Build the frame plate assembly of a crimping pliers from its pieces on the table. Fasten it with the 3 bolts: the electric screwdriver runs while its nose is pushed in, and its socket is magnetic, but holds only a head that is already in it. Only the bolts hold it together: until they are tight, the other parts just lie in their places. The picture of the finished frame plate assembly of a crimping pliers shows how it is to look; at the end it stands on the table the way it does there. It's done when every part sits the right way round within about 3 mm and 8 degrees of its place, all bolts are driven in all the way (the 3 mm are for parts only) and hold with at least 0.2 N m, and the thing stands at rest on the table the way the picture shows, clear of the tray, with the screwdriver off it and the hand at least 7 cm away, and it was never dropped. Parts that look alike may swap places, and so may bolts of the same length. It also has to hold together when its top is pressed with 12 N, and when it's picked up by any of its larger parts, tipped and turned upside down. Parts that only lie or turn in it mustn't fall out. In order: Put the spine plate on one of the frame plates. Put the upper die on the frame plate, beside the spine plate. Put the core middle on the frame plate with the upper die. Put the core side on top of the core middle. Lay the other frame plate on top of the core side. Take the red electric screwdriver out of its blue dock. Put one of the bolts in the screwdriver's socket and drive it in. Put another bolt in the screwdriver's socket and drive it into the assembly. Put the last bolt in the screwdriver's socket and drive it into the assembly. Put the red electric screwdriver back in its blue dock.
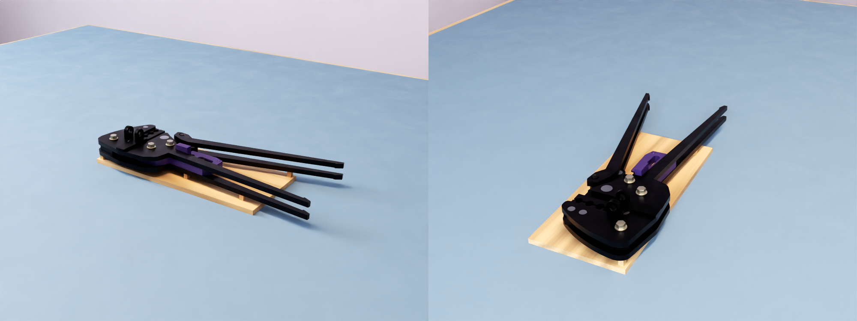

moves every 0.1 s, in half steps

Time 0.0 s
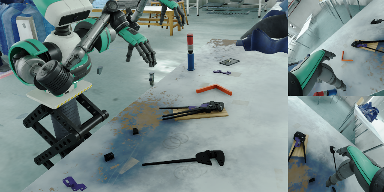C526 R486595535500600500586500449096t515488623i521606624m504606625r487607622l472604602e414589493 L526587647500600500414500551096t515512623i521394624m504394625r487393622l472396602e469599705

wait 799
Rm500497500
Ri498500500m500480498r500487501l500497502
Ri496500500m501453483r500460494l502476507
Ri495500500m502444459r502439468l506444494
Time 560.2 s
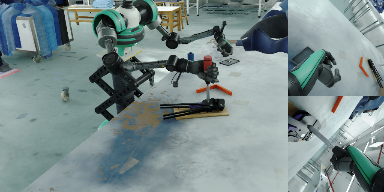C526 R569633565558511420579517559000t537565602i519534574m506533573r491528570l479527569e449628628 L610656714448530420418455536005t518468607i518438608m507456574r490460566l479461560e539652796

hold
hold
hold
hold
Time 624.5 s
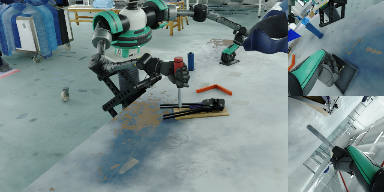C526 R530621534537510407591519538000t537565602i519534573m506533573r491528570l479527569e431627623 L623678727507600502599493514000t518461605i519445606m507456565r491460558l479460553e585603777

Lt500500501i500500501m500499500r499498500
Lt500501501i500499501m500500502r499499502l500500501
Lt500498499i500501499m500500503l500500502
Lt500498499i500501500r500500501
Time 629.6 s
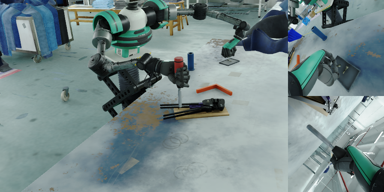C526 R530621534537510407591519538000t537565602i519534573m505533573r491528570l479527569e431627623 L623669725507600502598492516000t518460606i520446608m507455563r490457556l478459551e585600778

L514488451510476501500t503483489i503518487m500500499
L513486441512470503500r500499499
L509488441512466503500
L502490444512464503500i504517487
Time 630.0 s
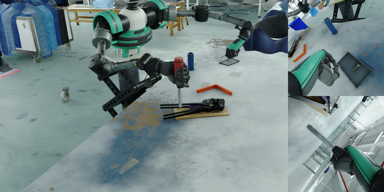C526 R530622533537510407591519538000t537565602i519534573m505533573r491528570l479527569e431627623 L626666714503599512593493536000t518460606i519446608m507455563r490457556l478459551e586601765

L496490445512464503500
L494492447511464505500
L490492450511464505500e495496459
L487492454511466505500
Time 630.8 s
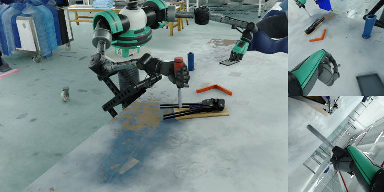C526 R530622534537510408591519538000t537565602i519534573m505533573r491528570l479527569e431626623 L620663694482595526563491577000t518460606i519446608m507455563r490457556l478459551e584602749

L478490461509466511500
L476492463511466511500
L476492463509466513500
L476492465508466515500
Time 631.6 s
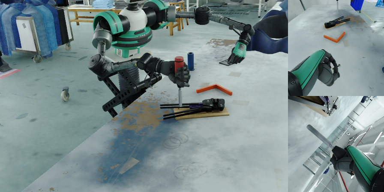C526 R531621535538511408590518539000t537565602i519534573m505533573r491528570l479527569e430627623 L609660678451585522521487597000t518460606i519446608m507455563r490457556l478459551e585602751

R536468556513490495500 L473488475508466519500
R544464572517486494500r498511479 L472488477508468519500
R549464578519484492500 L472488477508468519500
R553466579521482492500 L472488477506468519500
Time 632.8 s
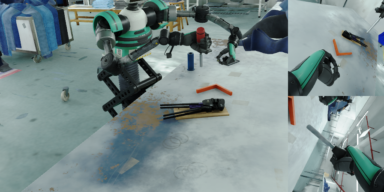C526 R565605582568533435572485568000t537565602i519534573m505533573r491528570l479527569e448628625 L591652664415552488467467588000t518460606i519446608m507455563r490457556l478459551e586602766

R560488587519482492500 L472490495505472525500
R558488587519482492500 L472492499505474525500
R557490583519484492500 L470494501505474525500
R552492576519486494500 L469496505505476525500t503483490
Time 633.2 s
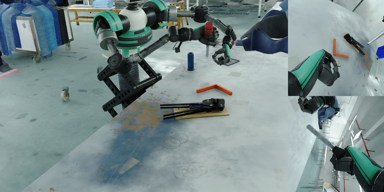C526 R580603603579537451561469573000t537565602i519534573m505533573r491528570l480527569e458629629 L584650662411535470456454578000t518460606i519446608m507455563r490457556l478459551e586604773

R543498567515486494500r499512479 L471498509503480523500
R534500554513488495500i503510479 L475500509502484518500
R526504539510490497500l498513479 L481500506503488512500
R517500526506494499500 L485500504501492508500
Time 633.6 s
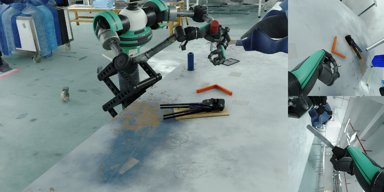C526 R588604615584538461553460575000t537565602i520534573m506533573r491528570l480527569e464631632 L579649663411523460454446571000t518460606i519446608m507455563r490457556l478459551e585604779

R509500513
Ri502510479
L500496500500500500500
hold
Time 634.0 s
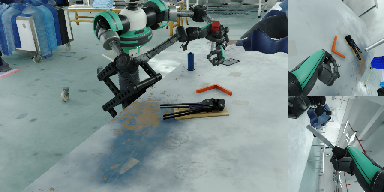C526 R590604617584538462552459575000t537565602i520534573m506533573r491528570l479527569e465631633 L578649664412522458453446570000t518460606i519446608m507455563r490457556l478459551e585604780

Li504518486
hold
hold
Rt497509495
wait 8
R498498502
R499504510500498498500 L498500500502504504500
R500514520500494496500 L500500500501510510500e500518482
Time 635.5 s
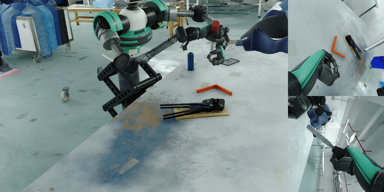C526 R590605618585537463551459575000t537565602i520534573m506533573r491528570l479527569e465632633 L578649664411521459455445570000t518460606i519446608m507455563r490457556l478459551e585605779

R502528532499488492500i501510479 L500498498501514512500e499528478
R503536543499486490500 L500500500501516512500
R502542549499486490500 L498500500501510508500
R503538547499486490500
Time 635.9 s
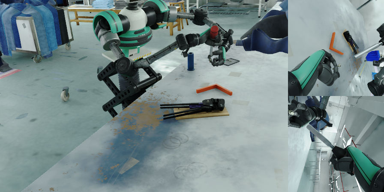C526 R591612626590531470541456580000t537565602i519534573m506533573r491528570l479527569e464639638 L578649664406514468466441573000t518460606i519446608m507455563r490457556l478459551e585609775

R502534538499488492500 L500498502
R503528530501490494500 L500498502
R503522523500494496500e499512512
R502516516i502510479 Li504518485
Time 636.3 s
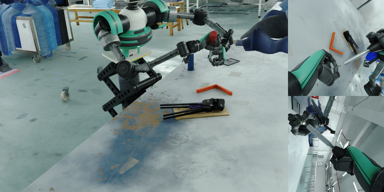C526 R592618633594525477533454583000t537565602i519534573m506532573r491528570l479527569e464644643 L578649664406514468466441573000t518460606i519446608m507455563r490457556l478459551e585609775

R499508508l498513479e494500495
hold
hold
hold
Rt497508494
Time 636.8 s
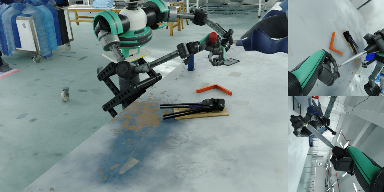C526 R592620634594525477532454583000t537566601i519534573m505533573r491528570l479527569e463644643 L578649664406514468466441573000t518460606i519446608m507455563r490457556l478459551e585609775

Rr498512479
hold
hold
hold
hold
hold
hold
Rm499510483
hold
Rt497507496
hold
hold
hold
hold
hold
hold
hold
Rt496507496
Rr499512480
Rm500510482
Rl499514479
Rt497507497
hold
Rt497507496
hold
Rl498513479 Lt502484491
hold
hold
Ri503510479
hold
hold
hold
Rt497507495
hold
Ri502510479
hold
hold
hold
hold
hold
hold
Rt498507496
Lt503484491
hold
Rl498513479
hold
hold
hold
hold
Rt497507496
hold
hold
Li504518484
hold
hold
hold
Rr498512479
Rt496508496
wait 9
Rt497508494
hold
hold
Rt497508495
Ri501510479
Rt497508496
hold
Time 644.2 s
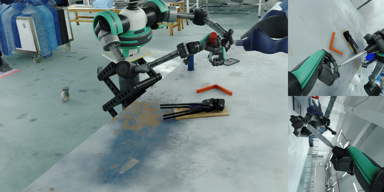C526 R592620634594525477532454583000t537565602i519534573m505533573r491528570l479527569e463644643 L578649664406514468466441573000t518459606i519446608m507455563r490457556l478459551e585609775

hold
Rr499512480
Rt497508495i502510479 L498496500500500502500e498510500
L498494500498500504500
Rl499514479 L496494498498498504500
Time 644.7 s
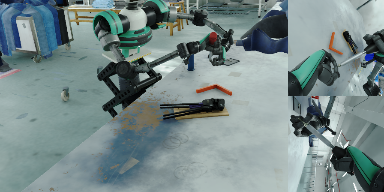C526 R592620634594525477532454583000t537565602i519534573m505533573r491528570l479527569e463644643 L578648664406512468467441574000t518459606i519446608m507455563r490457556l478459551e585610775

L496494496e498510500
L497494494500500502500
L498496498500500502500
hold
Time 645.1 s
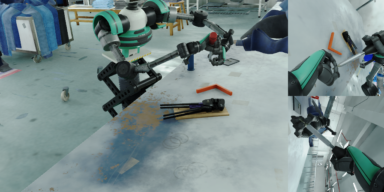C526 R592620634594525477532454583000t537565602i519534573m505533573r491528570l480527569e463644643 L578647663406511467468441574000t518459606i519446608m507455563r490457556l478459551e584612775

hold
hold
Rl498513479
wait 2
L498498500500498498500
L498496500499492494500
L500496502499488490500
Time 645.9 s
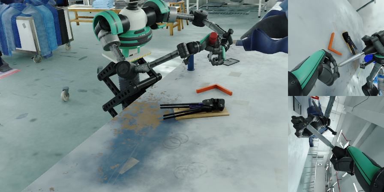C526 R592620634594525477532454583000t537565602i519534573m505533573r491528570l479527569e463644643 L577647662407511466466441573000t518460606i519446608m507455563r490457556l478459551e584611776

L500498504501494494500
L500500504500504502500
L498502500501512510500
L498502500500518514500
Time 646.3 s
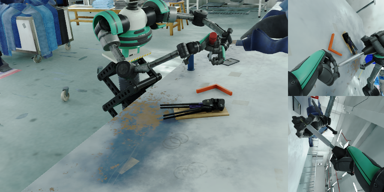C526 R592620634594525477532454583000t537565602i519534573m505533573r491528570l479527569e463644643 L578647663407512466466441573000t518459606i519446608m507455563r490457556l478459551e584611776

L498500500501516512500e497524471
L498500500
Rl498513479 L498500502500496498500
Ri503510479 L500498502499488492500
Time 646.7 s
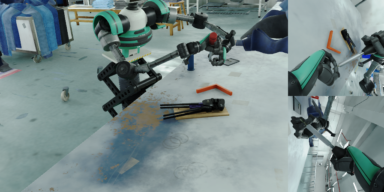C526 R592620634594525477532454583000t537565602i519534573m505533573r491528570l479527569e463644643 L577647662405508471472440575000t518460606i519446608m507455563r490457556l478459551e584614773

hold
L500500502500496496500
hold
hold
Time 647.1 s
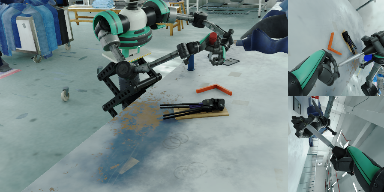C526 R592620634594525477532454583000t537565602i520534573m505533573r491528570l479527569e463644643 L578647662406511467467441574000t518460606i519446608m507455563r490457556l478459551e584613775

Ri502510479
Lt501488494i503515488
Lt500496498i501506496
Lt500501500i500499500
Lt500502500
L498500502t500502500i500498500
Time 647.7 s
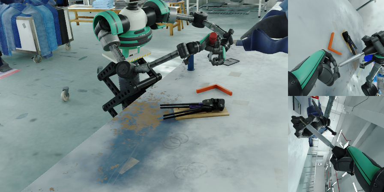C526 R592619634594525477532454583000t537565602i520534573m505533573r491528570l479527569e463644643 L578647663406511467467441573000t518461606i519445608m507455563r490457556l478459551e584613775

R500498502 Lt500503500i500497500
Lt500506500i499493500m500501502r500501501l500501501
Lm500501505r500500503l501502503
Rr498512480 Lt499504500m499501506r500501505l500502505
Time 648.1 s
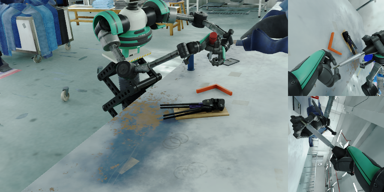C526 R592619634594525477532454583000t537565602i520534573m505533573r491528570l479527569e463644643 L577647663406511467467441573004t518466606i518439608m507456565r490457557l478460552e584613775

Lm499500506r500503505
Lm500500506r500502505
Lm500500505r500501504l501500502
R498496500 Li500501500m500501503
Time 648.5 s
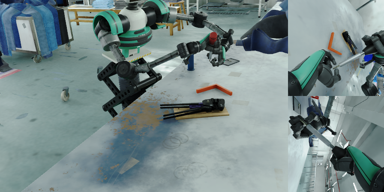C526 R592620634594525477532454583000t537565602i520534573m505533573r491528570l479527569e463644643 L577647663406511467467441573006t517467606i518438608m506456572r490460563l478461556e584613775

R497490494t497508494 Lm500500502r500500502l500500502
R496480485 Lm500500501r500500502l500500502
R497470475
R495464471
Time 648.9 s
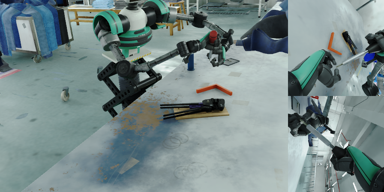C526 R591616631594525477532454583000t537566601i520534573m505533573r491528570l479527569e464642641 L577647663406511467467441573005t517468606i518438608m506456574r490460566l479461559e584613775

R497466475t497507496 Ll500500501
R498476484
R499484492
hold
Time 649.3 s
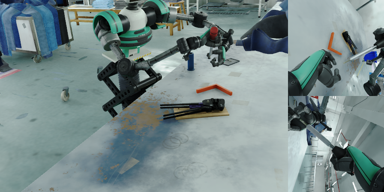C526 R591611627594525477532454583000t537566601i520534573m505533573r491528570l479527569e465639639 L577647663406511467467441573005t517468606i518439608m506456574r490459566l479461560e584613775

Rt497507496
hold
hold
hold
Rt497507496l499514479
hold
hold
hold
hold
hold
Ri501510479
Rl498513479
hold
hold
Rr499512479
hold
Ri502510479
hold
hold
Rl498513479
hold
hold
hold
hold
hold
hold
Rr499512480
Rm500510482
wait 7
Rr498512480
hold
hold
Ri503510479
hold
Rt496507496
hold
hold
hold
hold
Rt497507496i502510479
Rl499514478
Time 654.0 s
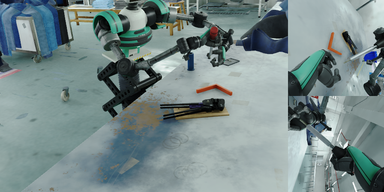C526 R591611627594525477532454583000t537565602i520534573m506533573r491528570l480527569e465639639 L577647663406511467467441573005t517468606i518439608m506456574r490459566l479461560e584613775

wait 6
Rl498513479
hold
Rm499510482
hold
Rr499512480
hold
hold
hold
Rm500510482
hold
Rt497508496
R498496498500500502500 L502498502500502500500
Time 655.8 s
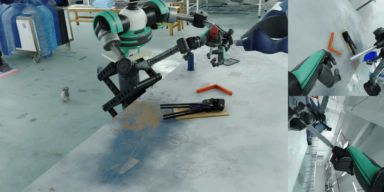C526 R591611627594525477532454583000t537565602i520534573m505533573r491528570l479527569e465639639 L577647663406511467467441573005t517468606i518439608m506456574r490459566l479461560e584613775

R498492486496504504500 L505496507500506496500
R495488471489508505500 L511494511501512490500
R495486453483510508500 L516490520502520484500
R495488437479514510500 L521490525504526482500
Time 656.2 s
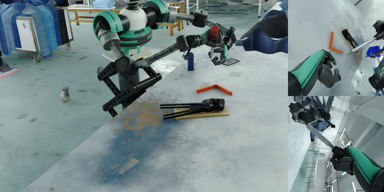C526 R590609619592526469539463585000t537565603i520534573m505532573r492528570l479527569e465636637 L580646666404519477471442576005t517468606i518439608m506456574r490459566l479461560e584612773

R494490427477516509500l498513479 L525492527502528480500
R493494423475518509500t497508494 L525494529501530478500t500499500
R491496420473518511500e493466477 L525494531501530476500t500496499i500504498m500500499r500500499l500500499
R491498420473520511500 L525494531501530476500t501491496i501509495m500500497r500500497l501500497
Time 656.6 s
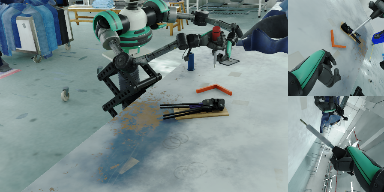C526 R589609602585523453552483584000t537566601i520534573m505532573r492528570l479527569e464630632 L586646673406534498478445581002t517465606i518441607m506456573r490459566l479461559e585609769

R493504419473520511500 L527494529499532478500t501487493i502512493
R497510421473518511500 L527494529497532477500t501490495i502509496m500500497r500500497l501499497
R497514419475518511500 L525496531497532477500t500506504i499494504m500500499r499500500l500500499
R495516421475520509500 L525496531495530477500t499507504m500500502r500500502l500500502
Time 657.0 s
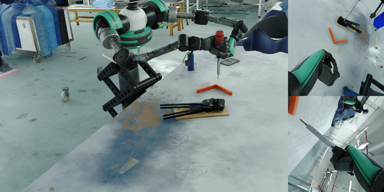C526 R588612584576518437563503578000t537566601i520534573m505532573r492528570l479527569e465624630 L592646680415549518489450586000t518461604i519445606m506456570r490460563l479461556e586607764

R492518427475518509500 L523498531493530477500m500501503r500500502l500500503
R491522437479516508500t497507496 L522498533492532479500m500500502r500500502l500500502
R494524449483512506500 L522500533492532479500m500500502l500500501
R498532464487510507500 L522500533490530479500r500500501
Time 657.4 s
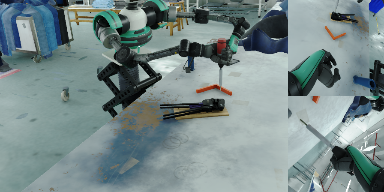C526 R587617570568511428570517569000t537566601i520534573m505532573r492528570l479527569e467622629 L598647687429563532502456590002t517466606i519441608m506457574r490460565l479461559e586605762

R500532484i501511479 L524500533488530481500l500500501e501484508
R498526498r498512480 L524500535488530481500
R498514502 L522502535488530481500
L520502535486530482500
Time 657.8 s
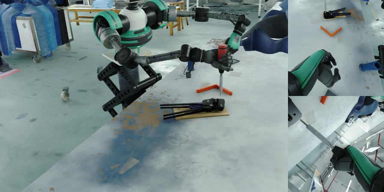C526 R587622569567510426571519567000t537566601i519534573m505532573r491528570l479527569e467623630 L604647695447575540516463592002t517466606i519440608m506457574r490460566l479461560e586602765

L520502535484532484500
L520504535484532484500
Ri502510479 L520504535484530484500
L522504535483530486500
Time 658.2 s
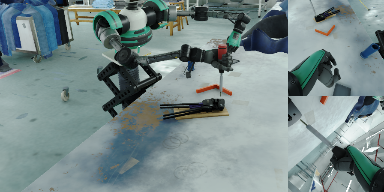C526 R587622569567510426571519567000t537566601i519534573m505532573r491528570l479527569e467623630 L609649702466585540533471590002t517466606i519440608m506457574r490460566l479461560e586602770

L524504537481530488500
L524506537481530488500
L526508537479530490500
L524508535479530492500
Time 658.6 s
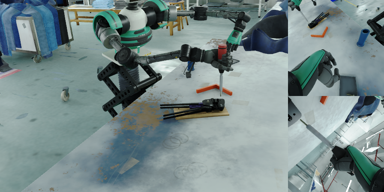C526 R587622569567510426571519568000t537566601i519534573m505532573r491528570l479527569e467623630 L615651710481593532551481584002t517466606i519440608m506457574r490460566l479461560e586603775

L524508535479530492500
L524510537479530492500
Rr499512480l499514479 L524512539479530494500
L524512539478530496500e496498516
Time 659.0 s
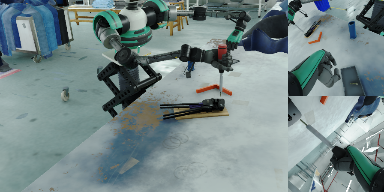C526 R587622569567510426571519568000t537566601i519534573m505532573r491528570l479527569e467623630 L621653717492598520568490573002t517466606i519440608m506457574r490460566l479461560e585604780

L524516537478530497500
Rt497507496 L526516537478530497500
Ri503510479 L524520537478528497500
Rl498513479 L522522535480526498500
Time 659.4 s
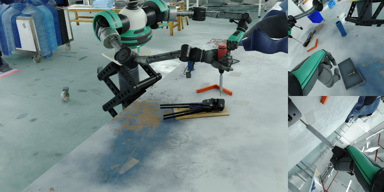C526 R587622569567510426571519568000t537565602i519534573m505532573r491528570l480527569e468623631 L626658724497600505582500558002t517466606i519440608m506457574r490460566l479461560e584604781

L519530528486522498500
L514536520490516499500
L507538511
L502532504498502500500
